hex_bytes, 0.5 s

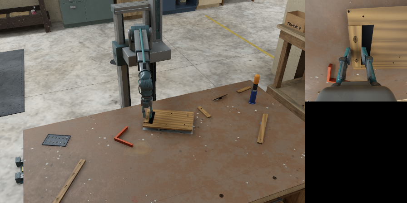R -55 1157 1537, 0 100 1, 99 0 -15, 28. Base. Camera 1209, -1 56 83, 100 2 0

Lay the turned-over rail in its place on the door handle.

8058007E57FE7F27FA878800800800
